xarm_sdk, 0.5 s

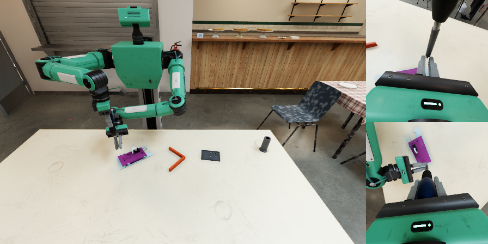R 646 -36 1060, -2 3 -100, 93 37 -1, 37. L 632 -36 889, 85 25 -47, 28 -96 -1, 9. Base. Camera 1297 309 1510, -83 0 -56, -1 100 1
right.set_servo_cartesian([646.3, -36.2, 1060.0, -179.6, -2.3, 111.9])
right.set_gripper_position(288)
left.set_servo_cartesian([631.9, -35.9, 888.9, -178.7, -62.2, 15.0])
left.set_gripper_position(72)
base.move(0.0, 0.0, 0.0)

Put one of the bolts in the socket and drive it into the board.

right.set_servo_cartesian([646.2, -36.2, 1061.1, -179.6, -2.3, 111.9])
right.set_gripper_position(2)
left.set_servo_cartesian([602.0, -41.7, 878.0, -179.3, -60.8, 16.9])
left.set_gripper_position(74)
base.move(0.0, -0.1, 0.0)
